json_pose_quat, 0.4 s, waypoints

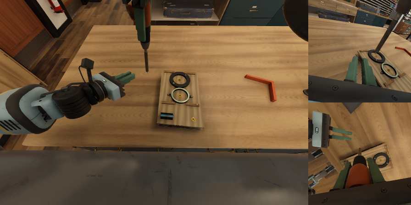R 528 32 302, 2 3 -100, 97 -26 1, 37. L 513 99 147, 75 -61 -26, -61 -79 9, 11. Base. Camera 206 1 458, 51 1 -86, 1 -100 0
{"right": {"position": [0.528, 0.032, 0.302], "rotation": [0.008, -0.793, -0.609, -0.016], "gripper": 0.037}, "left": {"position": [0.513, 0.099, 0.147], "rotation": [0.233, 0.759, -0.230, 0.562], "gripper": 0.011}, "base": [0.000, 0.000, 0.000]}

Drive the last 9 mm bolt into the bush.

{"right": {"position": [0.484, -0.029, 0.280], "rotation": [0.010, -0.793, -0.609, -0.014], "gripper": 0.000}, "left": {"position": [0.481, 0.168, 0.157], "rotation": [0.245, 0.869, -0.139, 0.407]}}
